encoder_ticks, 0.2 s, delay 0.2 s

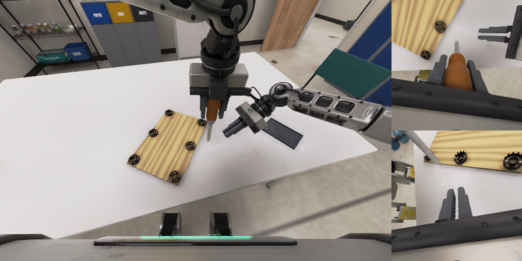R joints 66 51 -84 92 -52 66 -70, 405 -117 78, -26 74 -61, 96 16 -22, 7. L joints 120 5 -108 96 -60 74 80, 366 -44 217, -1 0 -100, -3 -100 0, 37. Torso joints 358. Base. Head 0 52. Camera 115 0 464, 62 0 -79, 0 -100 0
2798,2631,1098,3090,1458,2796,1249,7,3418,2106,817,3141,1369,2888,2959,37,358,0,0,2048,2047,2640

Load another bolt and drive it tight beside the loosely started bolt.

2931,2677,1007,3096,1401,2839,1810,9,3438,2243,811,3379,1311,2849,2917,27,358,0,0,2048,2048,2639
